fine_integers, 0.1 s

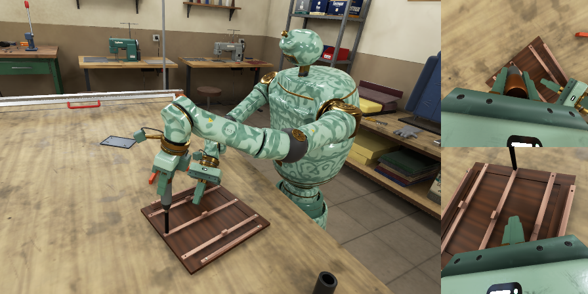R 596 201 35, 44 55 -71, 78 -63 -1, 0. L 714 303 183, 18 -12 -98, -53 -85 1, 30. Base. Camera 786 879 598, -32 -83 -45, -94 32 8
59592,20140,3488,-23739,-11320,-9760,0,71362,30306,18322,29421,-8398,3166,3001,0,0,0

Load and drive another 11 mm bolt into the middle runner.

59581,20145,3507,-23738,-11320,-9760,0,71395,30324,18191,29406,-8388,3221,32,-1,5,1
